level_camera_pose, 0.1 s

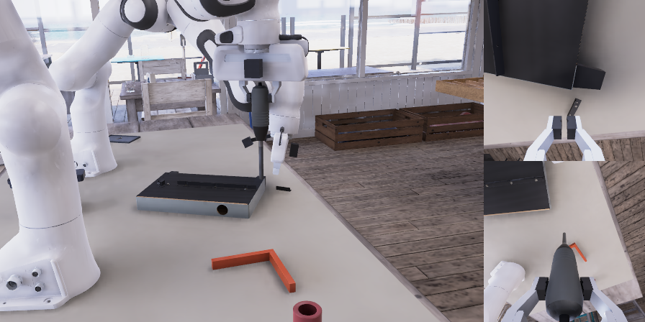R 34 164 948, 0 100 0, 94 0 -34, 38. L 84 420 1204, -17 98 -14, 11 16 98, 6. Camera 486, -1 31 95, 100 4 0
R508541487500600500594500466038 L521605551483598486511516598006

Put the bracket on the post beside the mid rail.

R508541487500600500594500466000 L524607551493600495533507594008
